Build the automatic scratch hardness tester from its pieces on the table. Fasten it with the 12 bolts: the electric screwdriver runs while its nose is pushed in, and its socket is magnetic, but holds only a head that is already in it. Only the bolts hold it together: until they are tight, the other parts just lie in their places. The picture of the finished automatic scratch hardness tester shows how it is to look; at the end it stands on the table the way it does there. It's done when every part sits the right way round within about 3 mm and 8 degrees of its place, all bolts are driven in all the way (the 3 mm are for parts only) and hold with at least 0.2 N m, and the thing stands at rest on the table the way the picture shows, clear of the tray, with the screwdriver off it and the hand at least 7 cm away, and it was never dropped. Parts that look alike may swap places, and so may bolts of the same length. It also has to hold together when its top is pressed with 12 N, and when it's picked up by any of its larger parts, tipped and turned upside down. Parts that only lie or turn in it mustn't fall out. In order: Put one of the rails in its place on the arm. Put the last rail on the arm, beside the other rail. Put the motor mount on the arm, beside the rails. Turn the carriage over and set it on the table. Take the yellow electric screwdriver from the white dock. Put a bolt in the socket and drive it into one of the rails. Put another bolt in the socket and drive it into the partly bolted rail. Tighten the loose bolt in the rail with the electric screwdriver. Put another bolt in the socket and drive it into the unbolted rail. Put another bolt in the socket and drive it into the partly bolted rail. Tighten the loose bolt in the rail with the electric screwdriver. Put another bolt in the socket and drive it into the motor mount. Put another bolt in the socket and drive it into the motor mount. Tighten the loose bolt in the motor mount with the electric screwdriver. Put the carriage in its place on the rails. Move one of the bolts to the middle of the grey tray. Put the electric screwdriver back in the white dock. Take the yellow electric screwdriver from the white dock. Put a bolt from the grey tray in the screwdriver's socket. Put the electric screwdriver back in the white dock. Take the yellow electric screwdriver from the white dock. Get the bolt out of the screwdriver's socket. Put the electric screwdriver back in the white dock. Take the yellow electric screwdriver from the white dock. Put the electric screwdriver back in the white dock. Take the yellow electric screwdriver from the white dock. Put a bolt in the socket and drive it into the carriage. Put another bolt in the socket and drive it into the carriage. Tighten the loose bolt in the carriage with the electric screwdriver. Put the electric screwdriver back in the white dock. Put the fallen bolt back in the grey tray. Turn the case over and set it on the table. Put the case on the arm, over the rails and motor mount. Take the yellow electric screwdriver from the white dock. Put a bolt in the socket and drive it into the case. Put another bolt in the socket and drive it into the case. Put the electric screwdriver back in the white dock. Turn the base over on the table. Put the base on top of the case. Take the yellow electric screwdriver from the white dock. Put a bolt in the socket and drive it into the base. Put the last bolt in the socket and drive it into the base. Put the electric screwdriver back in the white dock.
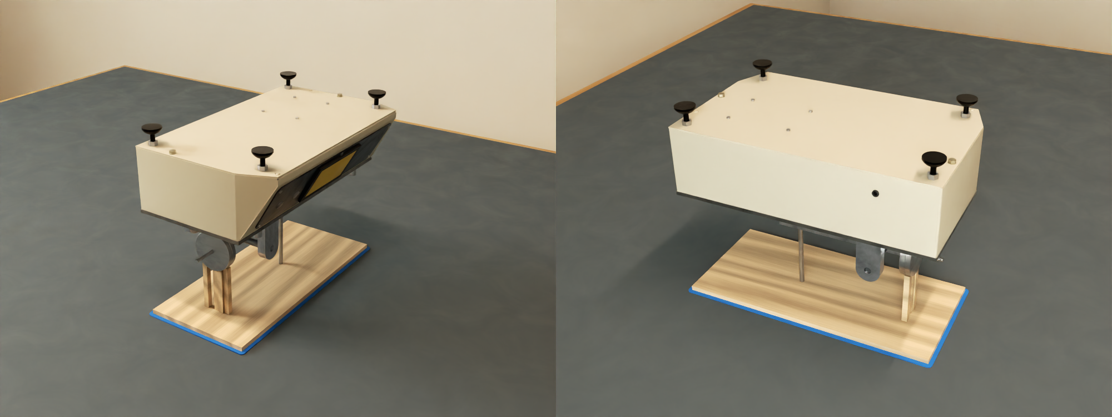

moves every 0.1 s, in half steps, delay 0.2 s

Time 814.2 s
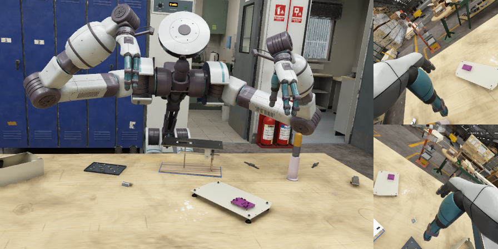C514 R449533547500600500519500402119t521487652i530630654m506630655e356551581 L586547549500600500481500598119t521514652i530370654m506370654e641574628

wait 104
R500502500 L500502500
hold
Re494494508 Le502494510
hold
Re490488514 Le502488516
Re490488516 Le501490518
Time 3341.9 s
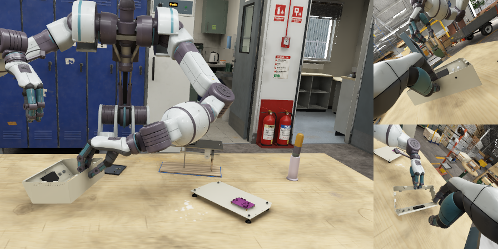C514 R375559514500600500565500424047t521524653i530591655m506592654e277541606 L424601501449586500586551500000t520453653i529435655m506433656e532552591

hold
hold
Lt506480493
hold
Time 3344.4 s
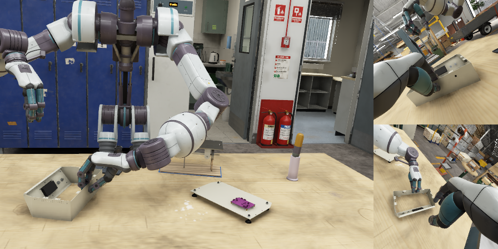C514 R375559514500600500565500424047t521524653i530591655m506592654e277541606 L424614501449586500586551500000t521453653i530437655m505434656e526557592

Lt501498500i500501500m501501500
Lt500501500i500499500m500499500
hold
Lt500501499i500500499m500499499
Lt500501500i500499500
Lt501504500i500496500m500496500
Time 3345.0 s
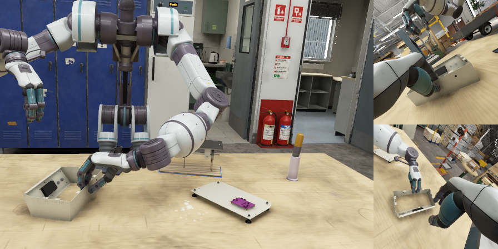C514 R375559514500600500565500424047t521524653i530591655m506592654e277541606 L424614501448586500586552500001t521454654i530435655m505432656e526557592

Lt501508500i500489500m500490500
Lt501512500i500488500m500488499
Lt500511500i500487500m501489499
Lt500510500i500489500m501491499
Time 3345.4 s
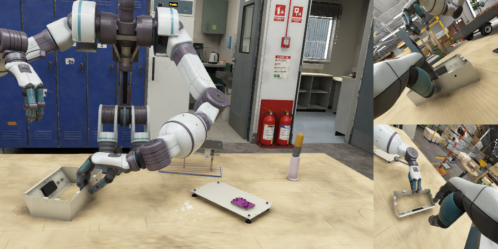C514 R375559514500600500565500424047t521524653i530591655m506592654e277541606 L424614501448586500586552500008t521458653i530431655m505428656e526557592

Lt500505500
Lt500501500m500497500
hold
hold
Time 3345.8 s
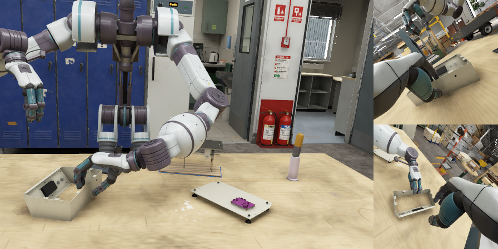C514 R375559514500600500565500424047t521524653i530591655m506592654e277541606 L424614501448585500585552500034t522470653i530416655m506415655e526557592

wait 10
L500496500
L498490500
L498474500
L498458500
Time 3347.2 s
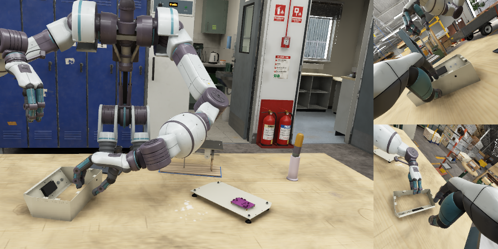C514 R375559514500600500565500424047t521524653i530591655m506592654e277541606 L424613501448586500586552500034t522469653i530415655m506414655e526557592

L500446500
L500440500
L498444500e520474492
L498458500
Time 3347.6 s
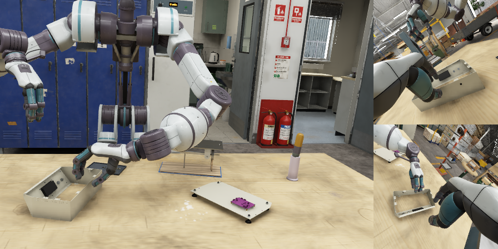C514 R375559514500600500565500424047t521524653i530591655m506592654e277541606 L424604501448586500586552500034t522469653i530415655m506414655e529555592

L500478500
hold
L500498500
hold
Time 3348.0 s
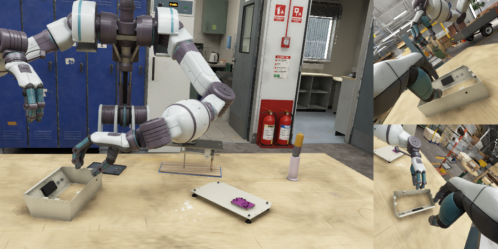C514 R375559514500600500565500424047t521524653i530591655m506592654e277541606 L424597501448586500586552500034t522469653i530415655m506414655e532551591

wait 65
L500498500
L502494500
L502492500
L500492500
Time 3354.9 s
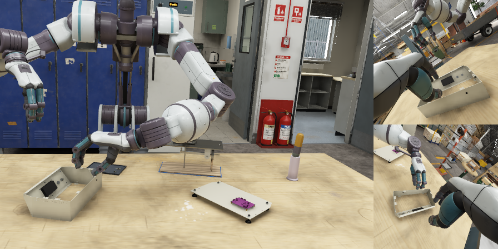C514 R375559514500600500565500424047t521524653i530591655m506592654e277541606 L424596501448586500586552500034t522469653i530415655m506414655e532551591

hold
hold
hold
hold
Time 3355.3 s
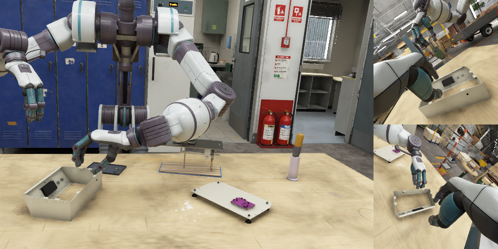C514 R375559514500600500565500424047t521524653i530591655m506592654e277541606 L424595501448586500586552500034t522469653i530415655m506414655e533550591

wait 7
B499498500
B498493500
B497487500
B495481500
B494476499
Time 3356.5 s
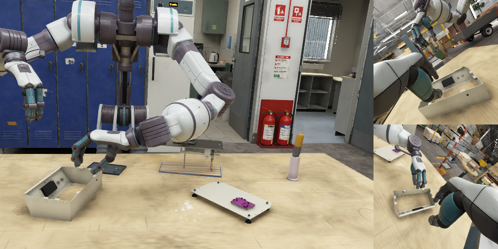C514 R374559514500600500565500424047t521524653i530591655m506592654e276541606 L423595501448585500585552500034t522469653i530415655m506414655e532550591

B493472499
B492468499
B491466500
B491464500
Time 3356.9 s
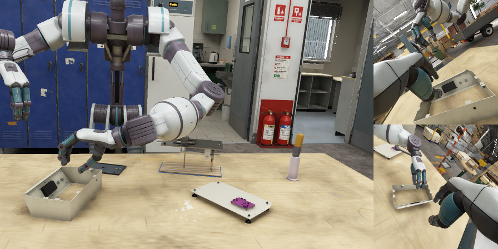C514 R362559515500600500565500424047t521524653i530591655m506592654e266541607 L411595502448585500585552500034t522469653i530415655m506414655e522550591

B491463499
B491463499
L500500500 B491464499
B491466500
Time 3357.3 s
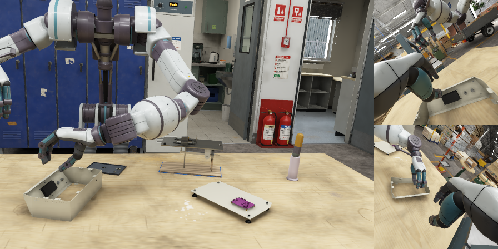C514 R346559516500600500565500424047t521524653i530591655m506592654e251541608 L395595503448585500585552500034t522469653i530415655m506414655e506550592

B491469500
B493472500
B494476499
B495481499
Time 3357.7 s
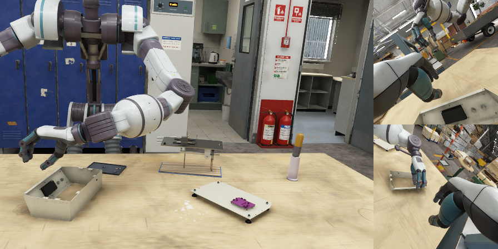C514 R331559517500600500565500424047t521524653i530591655m506592654e236541609 L380595504448586500586552500034t522469653i530415655m506414655e491550593

B496487500
B498493500
hold
hold
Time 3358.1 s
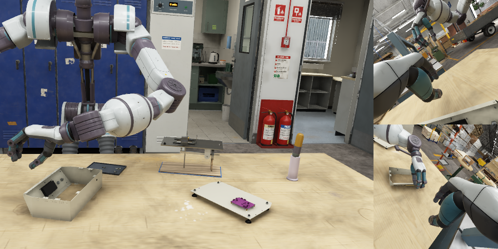C514 R323560518501600500564499424047t521524653i530591655m506592654e227541610 L372595504448586500586552500034t522469653i530415655m506414655e482550594

hold
hold
hold
hold
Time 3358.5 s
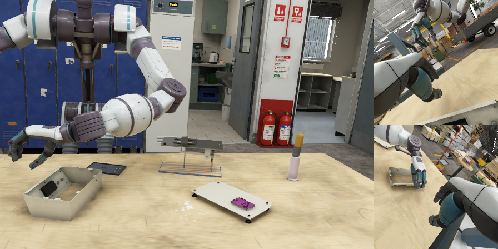C514 R324559518500600500564500424047t521524653i530591655m506592654e226541610 L373595504448585500585552500034t522469653i530415655m506414655e482550594

hold
hold
hold
hold
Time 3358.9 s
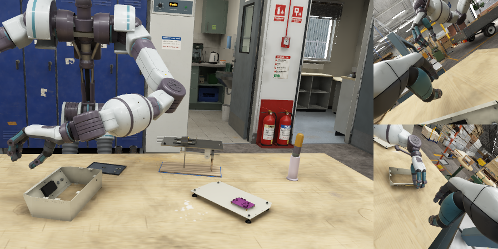C514 R323559518500600500564500424047t521524653i530591655m506592654e226541610 L372595504448586500586552500034t522469653i530415655m506414655e481550594

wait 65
L502500500500496498500
L506500499501488496500
L514502501501476492500
L524504500503460486500
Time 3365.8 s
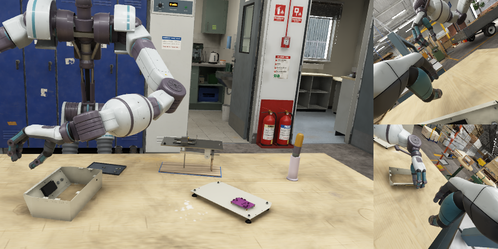C514 R323559518500600500564500424047t521524653i530591655m506592654e226541610 L372595504449586500586551501034t522469653i530415655m506414655e482550594

L528500501503454482500e573454523
L526496501503456484500
L520496500502460488500
L518500499504462489500
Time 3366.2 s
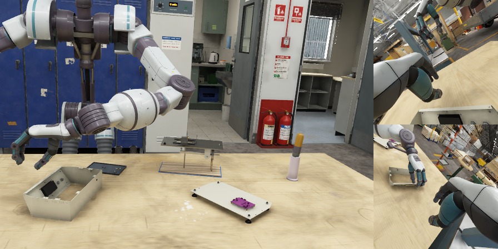C514 R323559518500600500564500424047t521524653i530591655m506592654e226541610 L377596504458590490587543524034t522469653i530415655m506414655e493545598

L516498501506464489500e529452497
L516498501506466491500e517488509
L516502503506466491500
L520502500508460487500
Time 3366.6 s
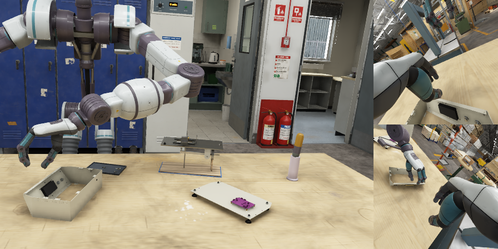C514 R323559518500600500564500424047t521524653i530591655m506592654e226541610 L381596503471594483581534549034t522469653i530415655m506414655e502533598

L527498495513452486500
L532500494515444486500
L534500492517438487500
L532502494519436487500
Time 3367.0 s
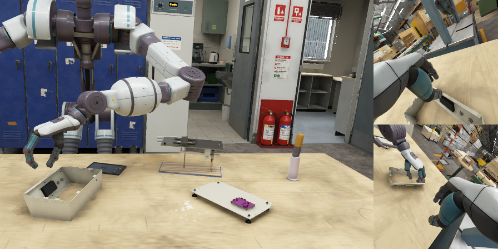C514 R323559518500600500564500424047t521524653i530591655m506592654e226541610 L386596504483597484565523572034t522469653i530415655m506414655e502538602

L532502494520436489500
L534502494520438491500e463514479
L536504494521438494500
L536504492523438496500
